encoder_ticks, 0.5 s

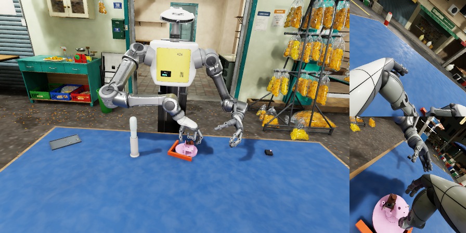R joints 57 26 -70 109 57 -58 8, 516 117 77, 0 0 -100, 14 99 0, 67, tips 12 9 134, 26 92 135, 7 92 136, -11 43 72. L joints -11 29 -1 131 39 -48 78, 534 288 133, 41 -83 -37, -85 -50 17, 104, tips 9 10 133, 24 -111 135, 7 -112 135, -11 -114 131. Torso joints 714. Base. Camera 1391 39 628, -90 -1 -43, -3 100 5
2692,2338,1251,3283,2691,1385,2140,67,12,9,134,26,92,135,7,92,136,-11,43,72,1924,2381,2042,3534,2493,1497,2933,104,9,10,133,24,-111,135,7,-112,135,-11,-114,131,714,0,0,2048

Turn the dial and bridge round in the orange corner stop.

2672,2327,1236,3256,2673,1407,2123,67,12,9,134,26,92,135,7,92,136,-11,43,72,1924,2381,2042,3534,2493,1497,2933,104,8,11,133,24,-113,135,7,-112,135,-11,-114,131,714,0,0,2048
